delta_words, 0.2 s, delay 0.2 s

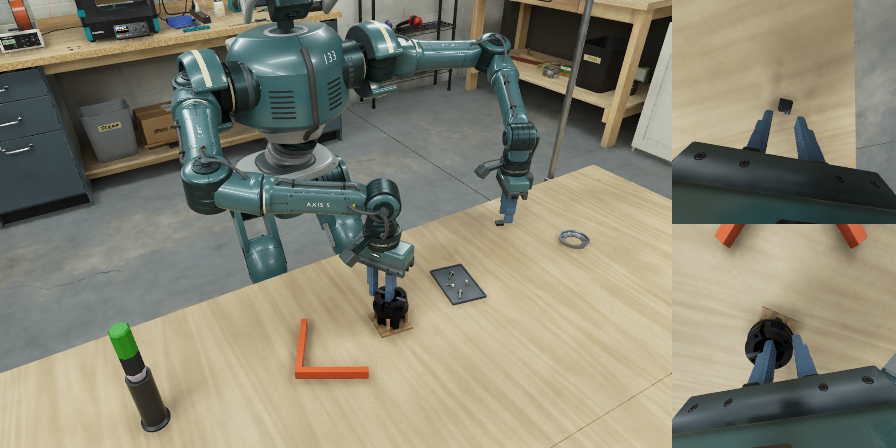R 58 649 720, 0 100 0, -83 0 55, 25. L 399 691 1042, 0 100 0, 3 0 100, 32. Base. Camera 721, -3 56 83, 100 5 0

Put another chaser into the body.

R right 1 up 4 near 1 tipaway 0 close 1 L right 0 B500500500
